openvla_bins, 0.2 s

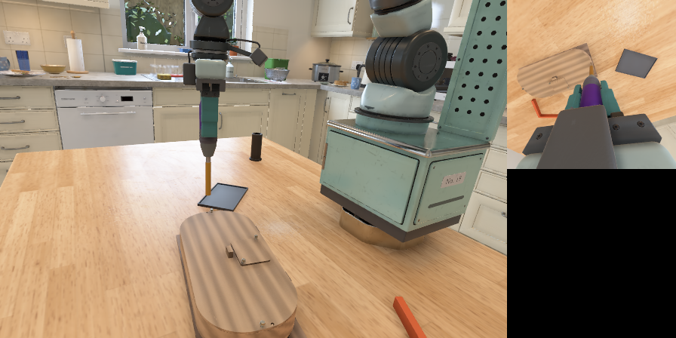R -85 -78 585, -7 94 35, -19 -35 92, 34. Camera 370, 7 -94 -35

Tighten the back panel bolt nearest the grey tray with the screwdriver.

128 128 128 128 128 128 0
